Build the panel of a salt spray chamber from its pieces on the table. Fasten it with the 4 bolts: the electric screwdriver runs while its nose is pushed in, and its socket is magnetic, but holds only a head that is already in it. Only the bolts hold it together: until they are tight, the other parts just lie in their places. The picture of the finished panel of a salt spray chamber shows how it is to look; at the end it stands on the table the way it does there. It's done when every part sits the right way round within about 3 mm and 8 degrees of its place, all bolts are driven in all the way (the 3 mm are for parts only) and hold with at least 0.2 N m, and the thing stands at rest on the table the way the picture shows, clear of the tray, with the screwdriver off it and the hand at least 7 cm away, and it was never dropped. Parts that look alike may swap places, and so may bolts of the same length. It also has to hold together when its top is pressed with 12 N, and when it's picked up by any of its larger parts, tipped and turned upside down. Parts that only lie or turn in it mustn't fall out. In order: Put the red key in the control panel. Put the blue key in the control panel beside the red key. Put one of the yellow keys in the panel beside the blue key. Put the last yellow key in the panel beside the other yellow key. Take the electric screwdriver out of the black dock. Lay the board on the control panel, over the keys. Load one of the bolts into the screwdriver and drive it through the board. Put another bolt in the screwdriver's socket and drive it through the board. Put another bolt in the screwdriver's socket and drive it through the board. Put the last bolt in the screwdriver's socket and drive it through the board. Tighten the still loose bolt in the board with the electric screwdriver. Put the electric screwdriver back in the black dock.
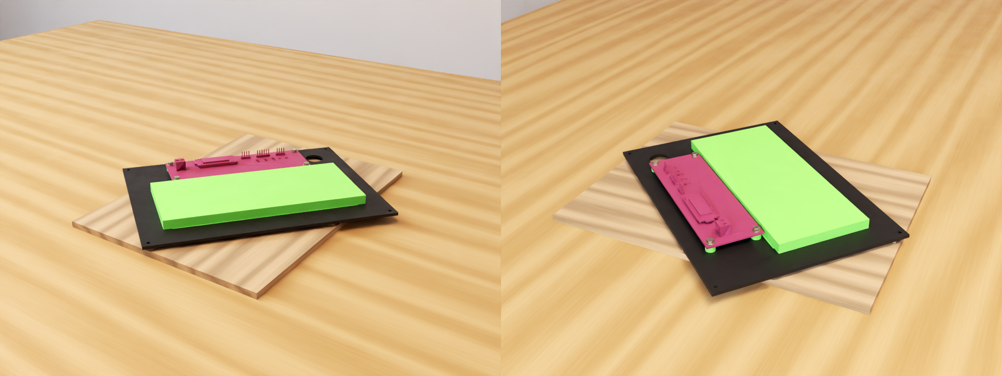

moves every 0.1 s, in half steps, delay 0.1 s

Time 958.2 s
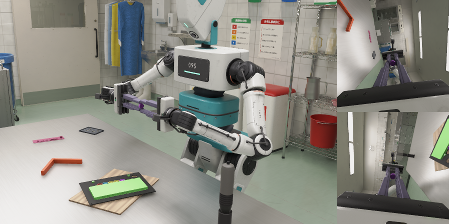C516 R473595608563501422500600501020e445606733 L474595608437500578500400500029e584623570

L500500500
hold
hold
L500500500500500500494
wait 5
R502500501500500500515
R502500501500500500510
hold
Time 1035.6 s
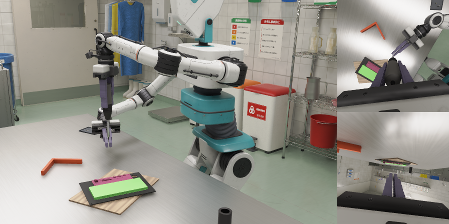C516 R438641615524523406597499525005e468617738 L437597615501600500534499594038e499546576

hold
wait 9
R501498503500500500509 L500494500
R498496510 L501484498
R498494514502500501500 L500474494
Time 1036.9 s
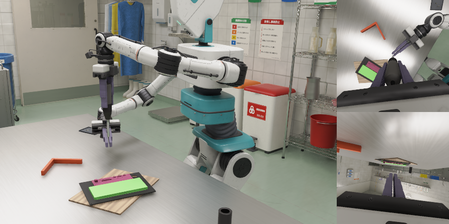C516 R438640616524523406597499525005e468617739 L437596615501600500534499594038e499546576

R506494496508502501500 L498476473
R515496469516502504500 L495488448e515490480
R525498439524502505500 L490506423
R531502418527502507500 L487522410499502502500
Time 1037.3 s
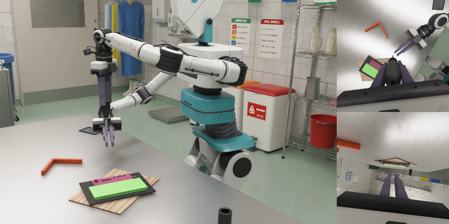C516 R441639610522534409597499524014e463612736 L436594604501600501534499594038e502544572

R534504412529502508500 L486530406
R533506414529502508500 L487530404500502500500
R529524423530502506500 L487528404500504500500
R527546433528502505500 L486528406
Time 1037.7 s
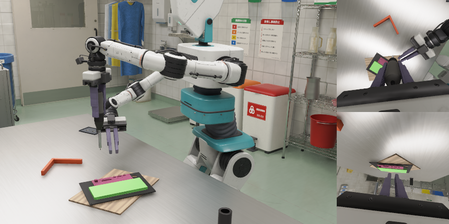C516 R448642591519554418597499523014e456603718 L433601583500600501537499593038e505549566

R516560455521504506500 L488530407497502501500
R508562475514502503500 L490534414497504501500e502510494
R502550490508502501500 L494546441
R502534496 L496556472
